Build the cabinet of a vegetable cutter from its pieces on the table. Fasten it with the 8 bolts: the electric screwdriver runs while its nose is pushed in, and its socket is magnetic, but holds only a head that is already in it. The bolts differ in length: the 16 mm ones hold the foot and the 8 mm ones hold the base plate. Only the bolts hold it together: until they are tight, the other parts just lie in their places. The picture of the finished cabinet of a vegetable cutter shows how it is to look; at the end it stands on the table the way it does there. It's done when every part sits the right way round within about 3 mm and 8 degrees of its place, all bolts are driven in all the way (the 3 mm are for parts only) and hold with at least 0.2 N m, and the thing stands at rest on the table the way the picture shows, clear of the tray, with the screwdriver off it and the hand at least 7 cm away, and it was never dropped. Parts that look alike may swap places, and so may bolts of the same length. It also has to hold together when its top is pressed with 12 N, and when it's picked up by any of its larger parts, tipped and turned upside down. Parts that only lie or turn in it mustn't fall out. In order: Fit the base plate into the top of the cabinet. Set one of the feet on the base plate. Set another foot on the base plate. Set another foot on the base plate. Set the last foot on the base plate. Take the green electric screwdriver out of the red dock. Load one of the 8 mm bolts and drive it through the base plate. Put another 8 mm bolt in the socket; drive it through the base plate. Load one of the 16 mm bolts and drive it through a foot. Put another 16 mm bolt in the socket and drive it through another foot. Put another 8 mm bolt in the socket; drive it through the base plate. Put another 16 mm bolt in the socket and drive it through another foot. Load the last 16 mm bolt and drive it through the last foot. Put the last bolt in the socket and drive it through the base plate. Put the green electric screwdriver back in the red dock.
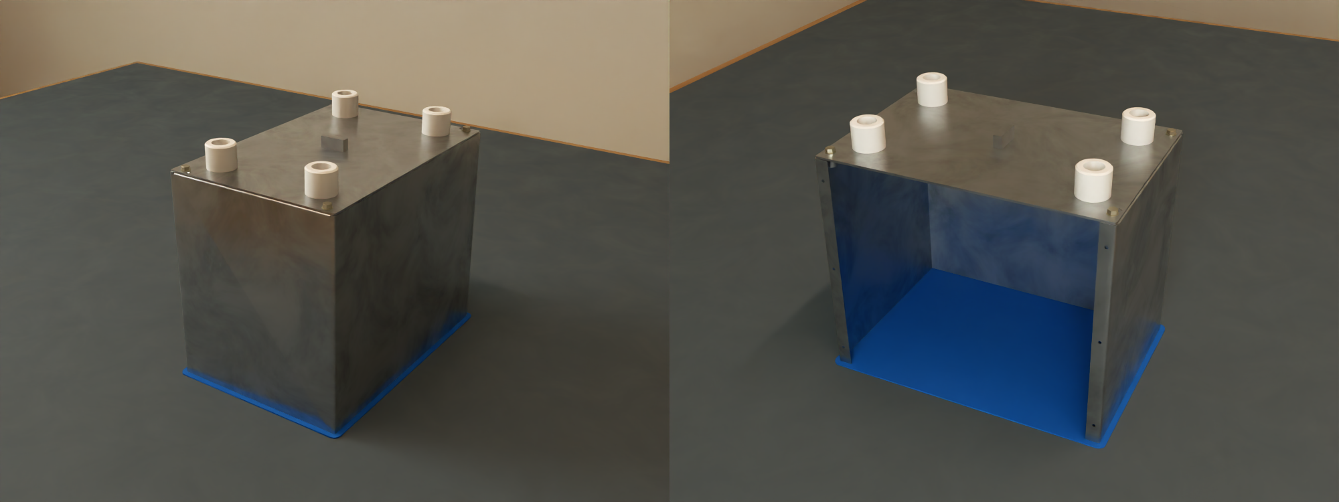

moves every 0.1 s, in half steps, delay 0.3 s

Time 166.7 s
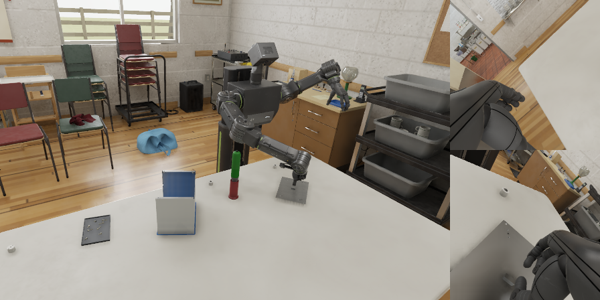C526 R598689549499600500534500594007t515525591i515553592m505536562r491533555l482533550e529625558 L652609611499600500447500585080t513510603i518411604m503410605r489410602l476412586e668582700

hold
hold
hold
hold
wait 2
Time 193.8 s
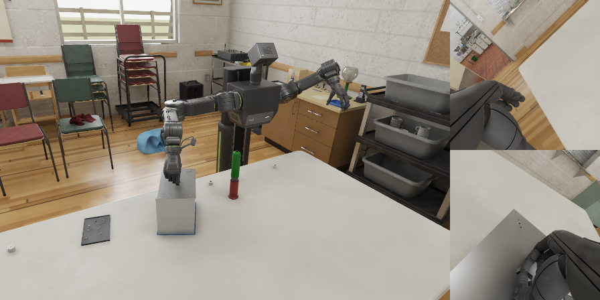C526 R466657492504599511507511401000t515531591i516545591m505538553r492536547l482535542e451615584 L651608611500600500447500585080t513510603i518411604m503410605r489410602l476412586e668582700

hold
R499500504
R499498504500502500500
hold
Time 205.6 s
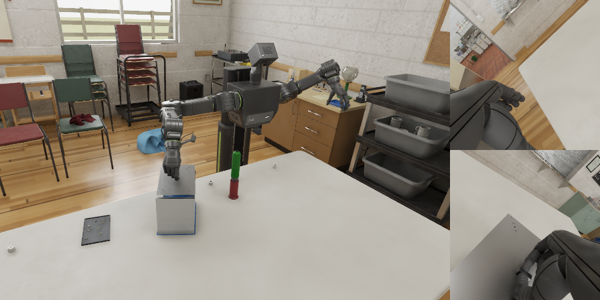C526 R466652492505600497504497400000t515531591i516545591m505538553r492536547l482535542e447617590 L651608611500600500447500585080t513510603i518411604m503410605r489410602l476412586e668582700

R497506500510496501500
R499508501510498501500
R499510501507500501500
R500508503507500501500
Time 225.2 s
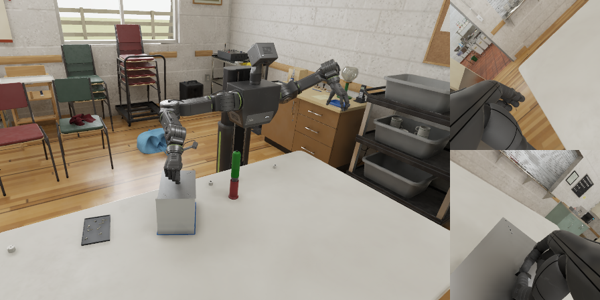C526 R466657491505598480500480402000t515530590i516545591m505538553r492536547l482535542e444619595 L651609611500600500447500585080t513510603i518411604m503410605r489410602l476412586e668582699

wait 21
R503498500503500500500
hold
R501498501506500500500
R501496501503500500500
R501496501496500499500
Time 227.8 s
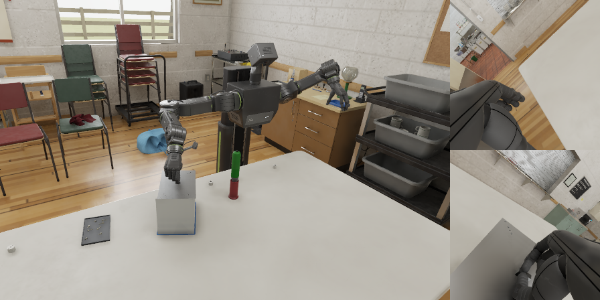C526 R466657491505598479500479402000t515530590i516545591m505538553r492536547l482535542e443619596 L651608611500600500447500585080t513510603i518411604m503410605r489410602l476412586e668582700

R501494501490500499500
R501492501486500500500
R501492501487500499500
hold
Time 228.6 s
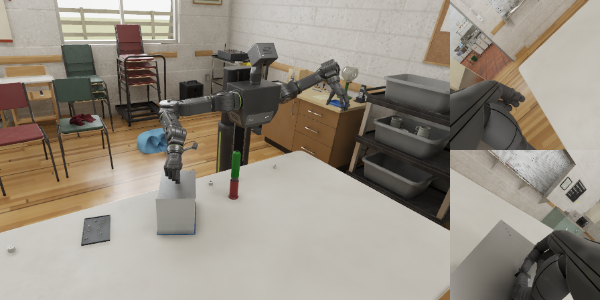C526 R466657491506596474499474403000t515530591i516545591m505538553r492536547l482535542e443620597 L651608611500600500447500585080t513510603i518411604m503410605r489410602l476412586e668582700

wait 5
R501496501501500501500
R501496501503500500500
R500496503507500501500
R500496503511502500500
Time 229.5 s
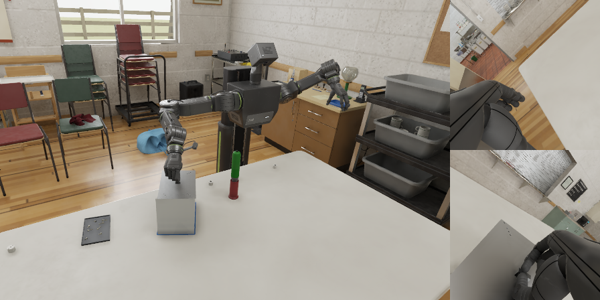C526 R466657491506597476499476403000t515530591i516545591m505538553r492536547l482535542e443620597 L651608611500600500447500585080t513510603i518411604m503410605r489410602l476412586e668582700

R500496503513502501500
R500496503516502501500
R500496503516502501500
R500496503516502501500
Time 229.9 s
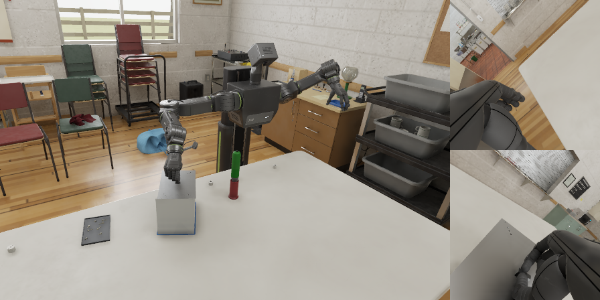C526 R466657491505598479499479402000t515530591i516545591m505538553r492536547l482535542e443619596 L651608611500600500447500585080t513510603i518411604m503410605r489410602l476412586e668582700

R499496504516502501500
R499498504514502503500
R499498504516502501500
R499498504516502501500
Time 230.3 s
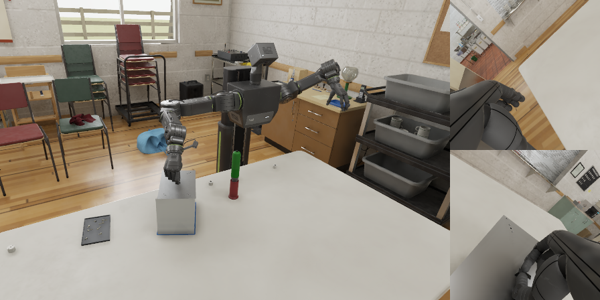C526 R466657491505599487498487401000t515530591i516545591m505538553r492536547l482535542e445618593 L651609611500600500447500585080t513510603i518411604m503410605r489410602l476412586e668582700

R499498504514502500500i503487490
R499498504511502500500
R499498504507500501500
R499498504504500501500
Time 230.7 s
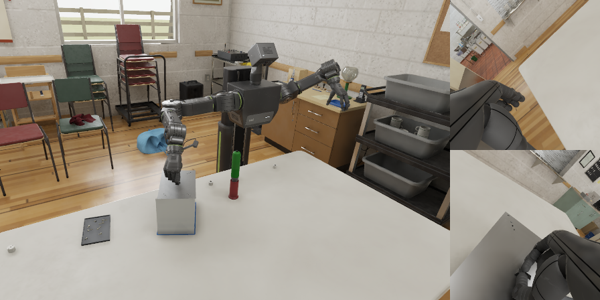C526 R466657491504600496498496400000t515530591i516545591m505538553r492536547l482535542e447617590 L651609611500600500447500585080t513510603i518411604m503410605r489410602l476412586e668582700

hold
hold
hold
hold
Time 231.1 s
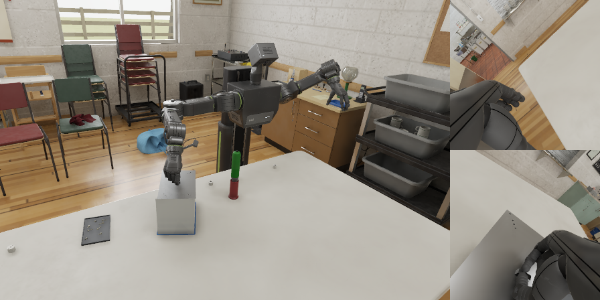C526 R466657491504600502497502400000t515531591i516545591m505538553r492536547l482535542e448617588 L651609611500600500447500585080t513510603i518411604m503410605r489410602l476412586e668582700

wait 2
Ri503487491
R497500506t501508496i501493496
Rt500499500i500499500
Ri500501500
Rt500498500i500502500
Rt500497500i500502500
Rt500496500i500503500
Rt500496500i499507500m500499504r500498502l500499501
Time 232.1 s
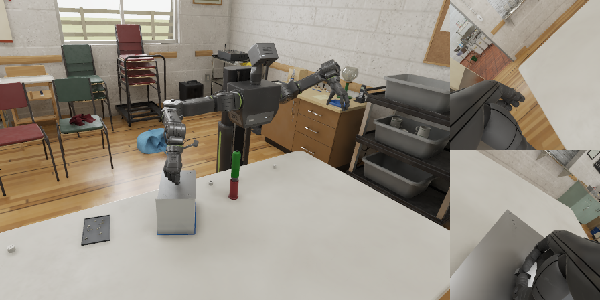C526 R466657492503600502497502400000t515530591i516546591m505538553r492536547l482535542e448617588 L651609611500600500447500585080t513510603i518411604m503410605r489410602l476412586e668582700

Ri499506500m500500505r500498505l500498504
Ri499504500m500500505r500499504
Rm500500505r500500503l501499505
Rm500499504r500501503
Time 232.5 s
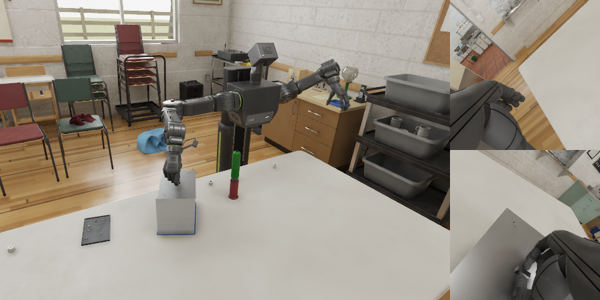C526 R466657492503600503497503400005t515526591i515550591m505538553r492535547l482535542e448617588 L651608611500600500447500585080t513510603i518411604m503410605r489410602l476412586e668582700

Rm500500502l501500503
Rm500500502r500500503
hold
R500492503l500500501
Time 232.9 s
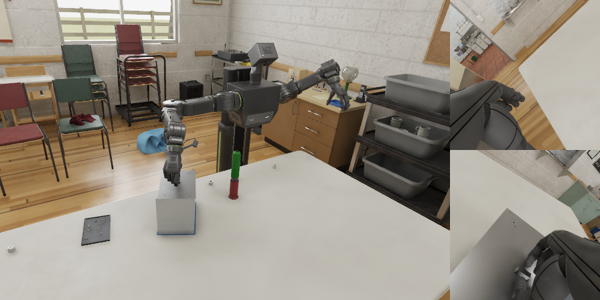C526 R466657492503600502497503400008t514525591i515554591m505537559r492534551l482533547e448617588 L651608611500600500447500585080t513510603i518411604m503410605r489410602l476412586e668582700

R500484503m500500501
R500474503r500500501
R500468503
R501468501
R501474501
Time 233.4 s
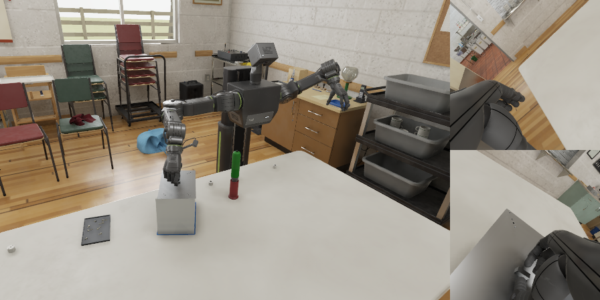C526 R466657492503600502497503400008t514525591i515554591m505537562r492534555l482533550e448617588 L651608611500600500447500585080t513510603i518411604m503410605r489410602l476412586e668582700

R501482501
hold
hold
hold
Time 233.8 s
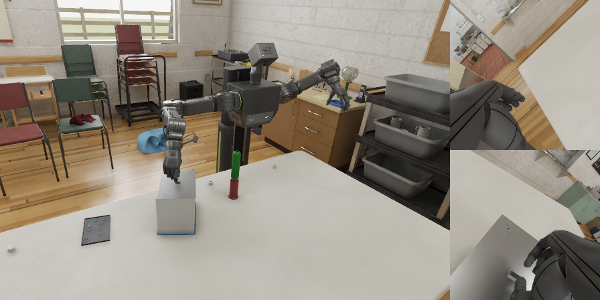C526 R466652492504600502497502400008t514525591i515554591m505537562r492534556l482533550e449616587 L651608611500600500447500585080t513510603i518411604m503410605r489410602l476412586e668582700

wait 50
R500494503 L500496503
R500484503e500486500 L500486503e500486500
R500470503e500472500 L500470503e500472500
R501454504e500454500 L500456503e500454500
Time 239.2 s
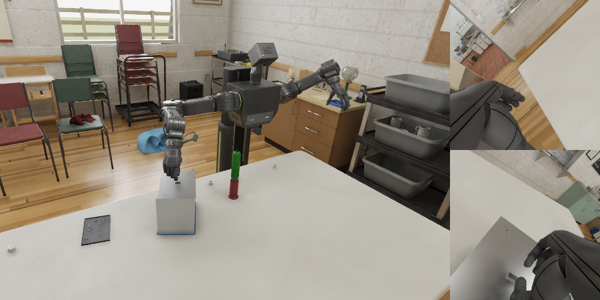C526 R466651492503600502497503400008t514525591i515554591m505537562r492534556l482533550e449616587 L651608611500600500447500585080t513510603i518411604m503410605r489410602l476412586e668582700

R501442504e500442500 L501442504e501442499
R501428504e500430500 L501432504e501430499
R500420503e501420499 L501422504e501420499
R501412501e501412499 L500414503e501412499
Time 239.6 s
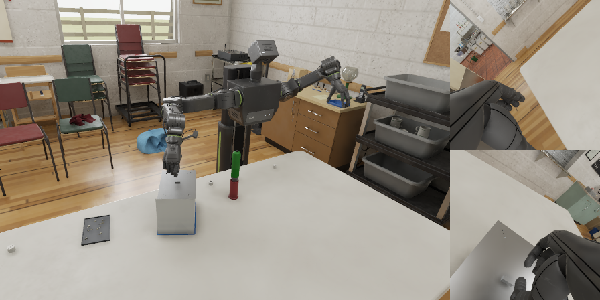C526 R466646492503600502497503400008t514525591i515554591m505537562r492534556l482533550e449612587 L651603611500600500447500585080t513510603i518411604m503410605r489410602l476412586e668578700

R501406501e501406499 L500408503e504406499
R504400501e503402497 L500406503e508402497
R506398500e501402496 L501410504e513400498
R507406501e501408496 L501414504e517402497
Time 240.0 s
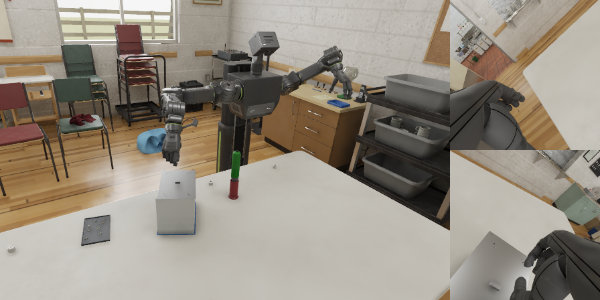C526 R465634492503600503497503400008t514525591i515554591m505537562r492534556l482533550e449601587 L651590611500600500447499585080t513510603i518411604m503410605r489410602l476412586e667567700

R504418501e499420499 L501422504e520406497
R500430503e496434499 L500432503e524414496
R500444503e496446499 L500446503e527426496
R500460503e496462499 L501462504e528440497
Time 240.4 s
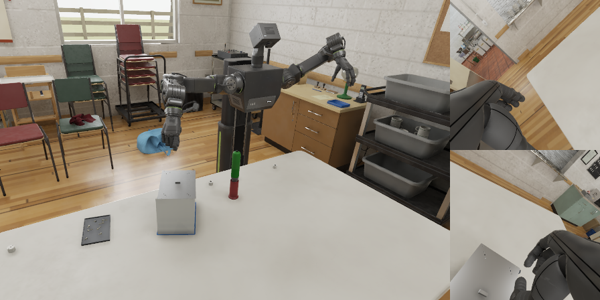C526 R466618492503600502497503400008t514525591i515554591m505537562r492534556l482533550e449585587 L651576611500600501447499585080t513510603i518411604m503410605r489410602l476412586e665553700

R501476504 L501478504e527458498
R501488504e496490499 Le524472498
hold
hold
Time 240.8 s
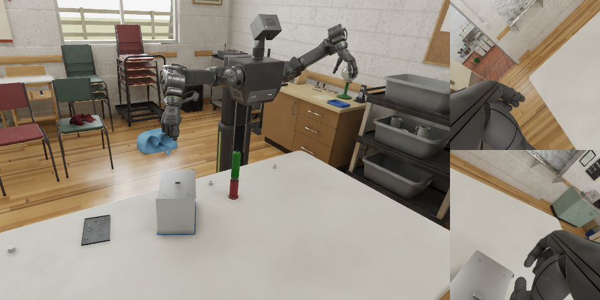C526 R466610492503600502497502400008t514525591i515554591m505537562r492534556l482533550e449575587 L651567611500600501447499585080t513510603i518411604m503410605r489410602l476412586e665543700

hold
hold
hold
hold
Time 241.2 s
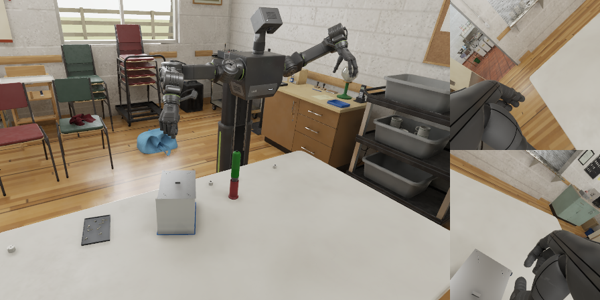C526 R465609492504600502496503400008t514525591i515554591m505537562r492534556l482533550e448572588 L651567611500600500447500585080t513510603i518411604m503410605r489410602l476412586e668540700

hold
hold
hold
hold
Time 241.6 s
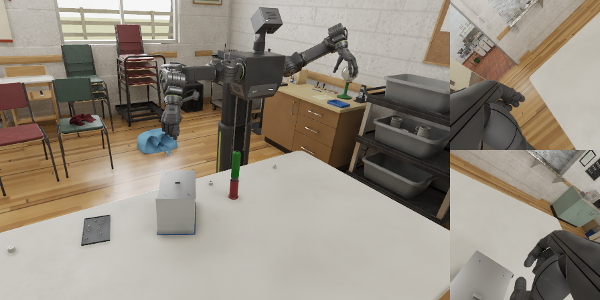C526 R466609492503600502497503400008t514525591i515554591m505537562r492534556l482533550e449574587 L651567611500600500447500585080t513510603i518411604m503410605r489410602l476412586e668540700

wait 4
R500502503
R501510501
R501530501499496501500
R503554503499494501500
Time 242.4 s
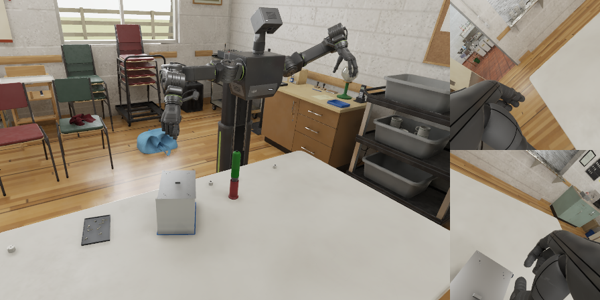C526 R466609492503600502497503400008t514525591i515554591m505537562r492534556l482533550e449573587 L651566611500600500447500585080t513510603i518411604m503410605r489410602l476412586e668540700

R504584504499492501500
R504606504499492501500
R504618504497490503500
R503622503499490504500
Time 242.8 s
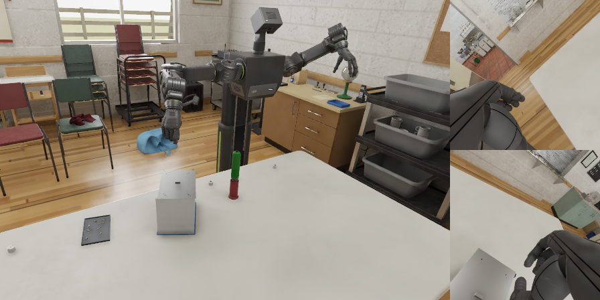C526 R466615492503600502499502400008t514525591i515554591m505537562r492534556l482533550e449574587 L651566611500600500447500585080t513510603i518411604m503410605r489410602l476412586e668540700

R501618504499490504500
R501610504499492501500
R500590506499494501500
R501568504499496501500
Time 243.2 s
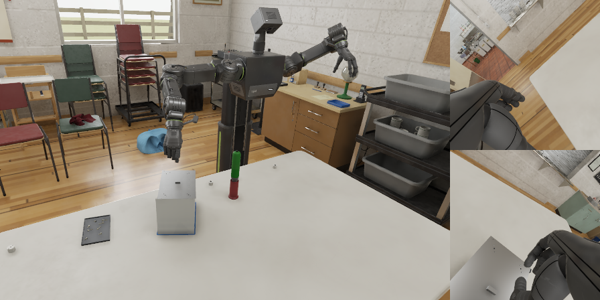C526 R467632492501600502504502400008t514525591i515554591m505537562r492534556l482533550e449576587 L651566611500600500447500585080t513510603i518411604m503410605r489410602l476412586e668540700

R501544504
R500524503499498501500
R500510503
hold
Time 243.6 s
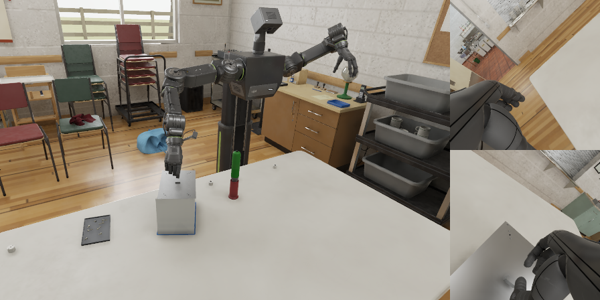C526 R467650492500600501508501400008t514525591i515554591m505537562r492534556l482533550e451580584 L651566611500600500447500585080t513510603i518411604m503410605r489410602l476412586e668540700

hold
hold
hold
hold
hold
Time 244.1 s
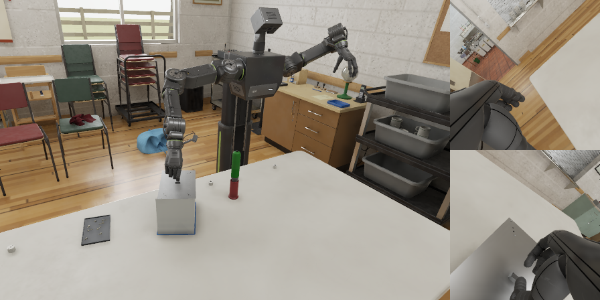C526 R467652492500600501509501400008t514525591i515554591m505537562r492534556l482533550e452581583 L651566611500600500447500585080t513510603i518411604m503410605r489410602l476412586e668540700

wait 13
R500500503
R500504503
R500512503
R500520503
R500524503
R500522503
R499518504
R500512503
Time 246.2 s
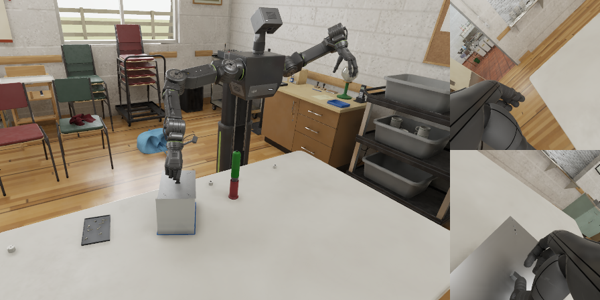C526 R467654492500600501509501400008t514525591i515554591m505537562r492534556l482533550e452581583 L651566611500600500447500585080t513510603i518411604m503410605r489410602l476412586e668540700

R500508503
hold
R500502503501500499500
hold
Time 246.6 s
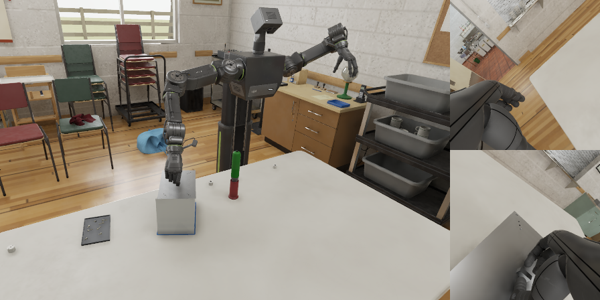C526 R467657492500600501509501400008t514525591i515554591m505537562r492534556l482533550e453583582 L651566611500600500447500585080t513510603i518411604m503410605r489410602l476412586e668540700

Ri500499501
hold
Rt500503498i500497499m500500499r500500499l500500499
Rt501506497i501495498m500500497r500500497l500500498
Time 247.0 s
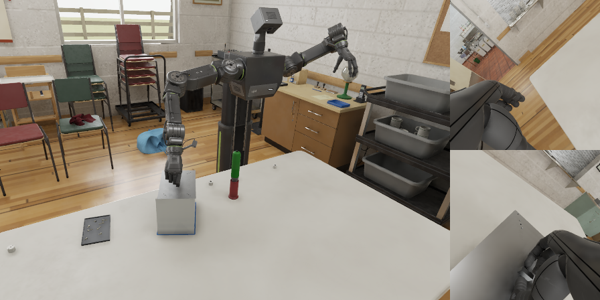C526 R467658492500600501509501400008t514525591i515554591m505537562r492534556l482533550e453583582 L651566611500600500447500585080t513510603i518411604m503410605r489410602l476412586e668540700

Rt500499500i500501500m500500501r499500500l500499500
Rt500498501m500500501r500500501l500500501
Ri499504502
Ri499503502
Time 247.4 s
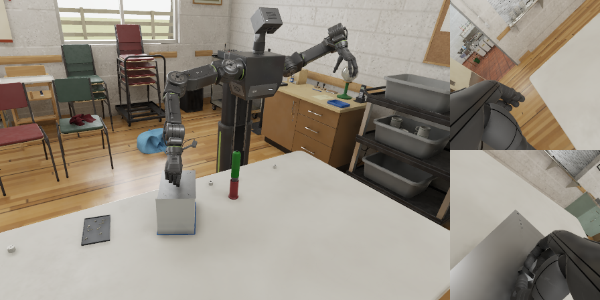C526 R467658492500600502509502400003t515528589i515551590m505537560r492534554l482533549e453583582 L651566611500600500447500585080t513510603i518411604m503410605r489410602l476412586e668540700

R500500500i499503502
R500502500
R500504500i499503502
Rt500505500i500497501
Ri500496501
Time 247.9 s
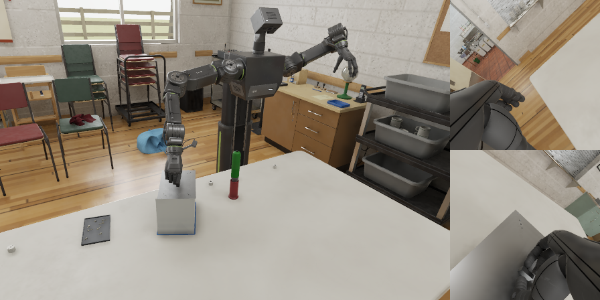C526 R467658492500600502509502400007t515525590i515553591m505537562r492534555l482533550e453583582 L651566611500600500447500585080t513510603i518411604m503410605r489410602l476412586e668540700

hold
R500502503i500496501
Rt500497500i500496501
Ri500496501
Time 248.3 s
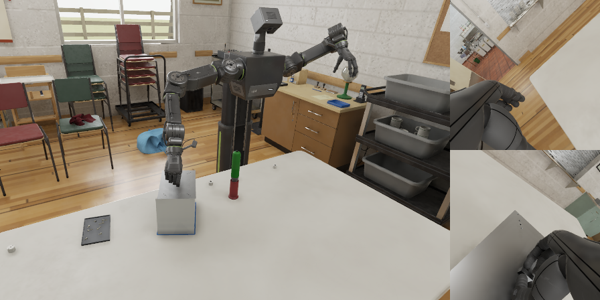C526 R467658492501600501509501400002t515529590i515550591m505537562r492534555l482533550e454584582 L652566611500600500447500585080t513510603i518411604m503410605r489410602l476412586e668540700

R500504503i500496500
R500506503i501496500
Rt500503499i500499499
R500504506t501510496i501494496m500500498r500500498l500500498
Rt502516493i502489493m500500497
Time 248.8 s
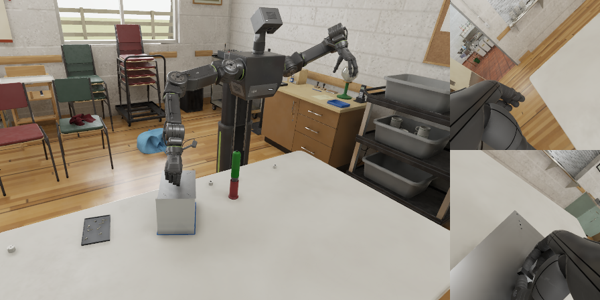C526 R467658491501600501509501400002t515527590i516545591m505537562r492534555l482533550e454583582 L652566611500600500447500585080t513510603i518411604m503410605r489410602l476412586e668540700

Rt502515492i503487492r500500497l501500498
Ri503486491m500500497l501500498
Rt502515492r500500498
Rm500500497r499500498l500500498
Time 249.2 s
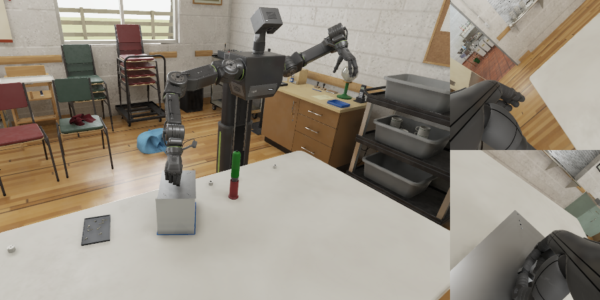C526 R467658491501600501509501400000t515530589i516545590m505537560r492534554l482533549e454584582 L651566611500600500447500585080t513510603i518411604m503410605r489410602l476412586e668540700

Rr499500498l500500498
Rm500500497r500500498
Rr500500498l500500498
Rm500500498r500501498
Rm500501498r500501498l500501498
hold
Rr500501499
Rr500501499l500501499
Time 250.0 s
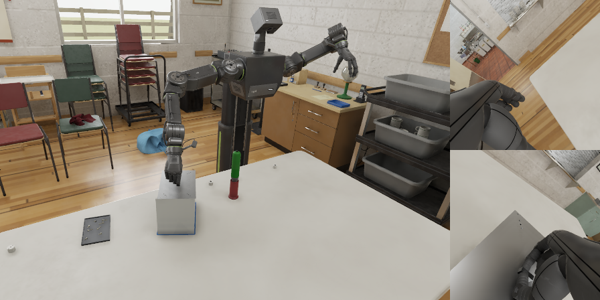C526 R467658492501600501509501400000t515531590i516545591m505537554r492534549l482533544e454583582 L652566611500600500447500585080t513510603i518411604m503410605r489410602l476412586e668540700

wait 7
R500502503497500500500
R499502504494500500500
R499502504489500500500i503485490
R499500504484500499500
R499498504482502499500
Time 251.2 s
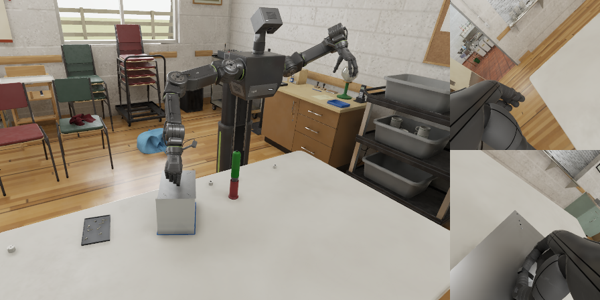C526 R467658492501600501509501400000t515531590i516545591m505538553r492536547l482535543e454583582 L651566611500600500447500585080t513510603i518411604m503410605r489410602l476412586e668540700

R499496504480500500500
R499496504480500500500
R500494503482500499500
R500494503486500497500
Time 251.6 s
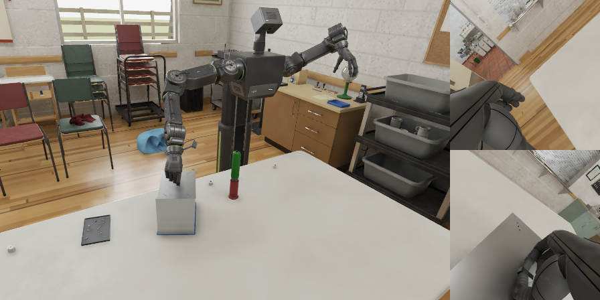C526 R467658491501600494508493401000t515531590i516545591m505538553r492536547l482535543e452582583 L652566611500600500447500585080t513510603i518411604m503410605r489410602l476412586e668540700

R500494503489500497500i503485488
R499494504
R497496503496502499500
R496496504497504500500
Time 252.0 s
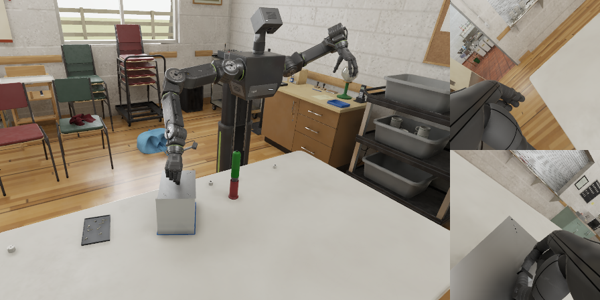C526 R467658491501599483508483402000t515530590i516545592m505538553r492536547l482535543e451581585 L651566611500600500447500585080t513510603i518411604m503410605r489410602l476412586e668540700

R494496506497506500500
hold
R494496506500504500500
R500496503500500500500
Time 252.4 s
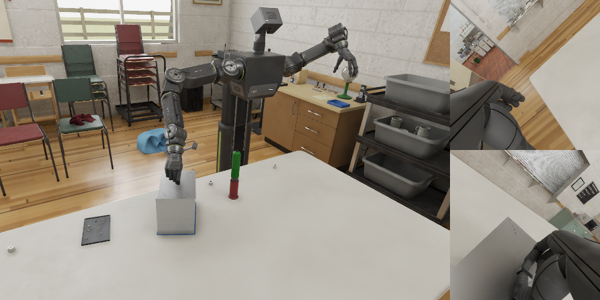C526 R467658491502598481506481402000t515531590i516545592m505538553r492536547l482535543e450581586 L652566611500600500447500585080t513510603i518411604m503410605r489410602l476412586e668540700

hold
hold
hold
R499496504
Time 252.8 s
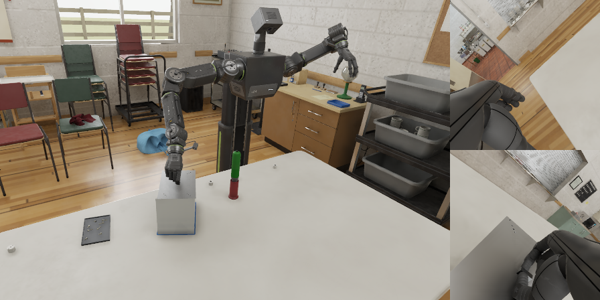C526 R466658491501598481505481402000t515531590i516545592m505538553r492536547l482535543e450580586 L652566611500600500447500585080t513510603i518411604m503410605r489410602l476412586e668540700

hold
hold
Rt501514492
hold
hold
Ri503484487
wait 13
R499496504500500500500
R499496504503498500500
R499496504506498500500i503484486
R500498503507498499500
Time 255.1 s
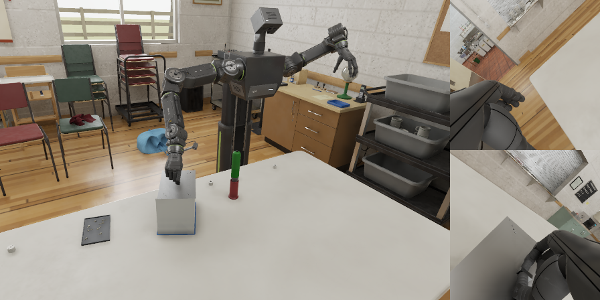C526 R466658491501598481505481402000t515531590i516545592m505538553r492536547l482535543e450580586 L651566611500600500447500585080t513510603i518411604m503410605r489410602l476412586e668540700

R500496503503498500500
R500496503496498499500
R500496503490500499500
R501494504487500499500
